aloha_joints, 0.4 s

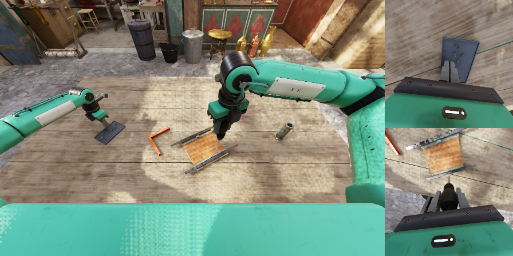R joints 88 36 -78 127 -84 100 68, 420 -104 268, -1 -1 -100, 40 -92 0, 38. L joints 65 61 -78 78 80 -79 165, 619 501 43, -1 -1 -100, -53 -85 1, 2. Torso joints 619. Base. Head 0 52. Camera 131 2 642, 61 0 -79, 0 -100 0
[1.135, 1.058, -1.353, 1.364, 1.401, -1.370, 2.881, 0.02, 1.542, 0.628, -1.357, 2.218, -1.469, 1.746, 1.186, 0.34, 0.619, 0.000, 0.000, 0.000, 0.000, 0.908]

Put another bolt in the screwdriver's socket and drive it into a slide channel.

[1.165, 1.060, -1.322, 1.479, 1.585, -1.469, 2.747, 0.00, 1.567, 0.604, -1.370, 2.218, -1.455, 1.736, 1.833, 0.25, 0.618, 0.000, 0.000, 0.000, 0.002, 0.908]
